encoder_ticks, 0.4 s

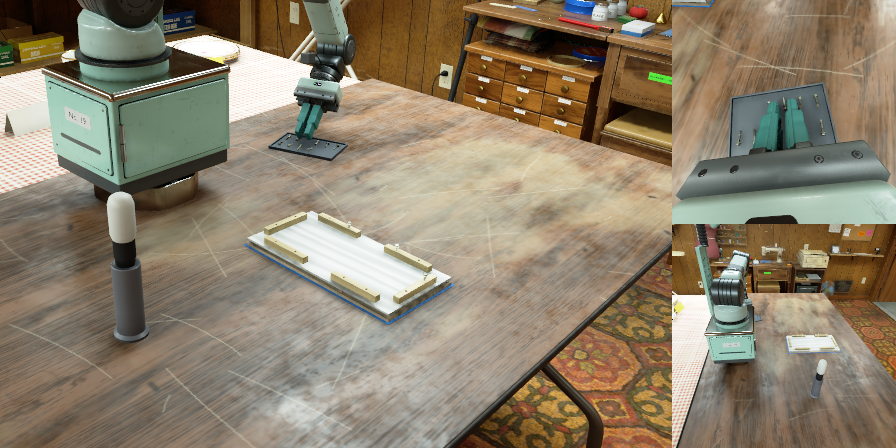R joints -83 77 13 71 -26 85 -3, 51 381 34, 26 -72 -64, -94 -34 0, 11. Camera 1155 -823 655, -57 68 -46, 75 66 5
1099,2926,2192,2853,1751,3011,2014,11

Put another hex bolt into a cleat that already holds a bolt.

1109,2923,2187,2898,1744,2970,2024,11
